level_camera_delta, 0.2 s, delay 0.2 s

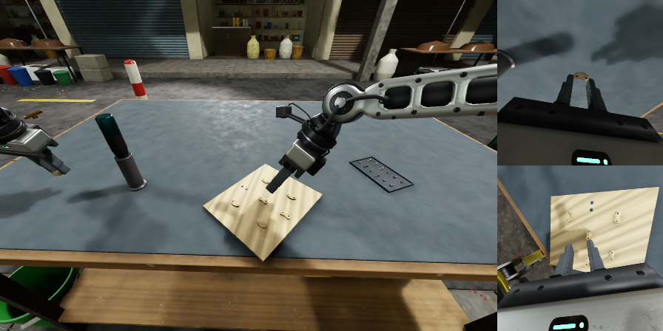R 60 290 314, -48 87 2, 44 23 87, 26. L -500 303 388, 3 96 26, -99 -1 16, 25. Base. Camera 373, 0 61 80, 100 0 0

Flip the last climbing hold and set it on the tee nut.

R525472485522478563500 L570484443499500499476 B500500500
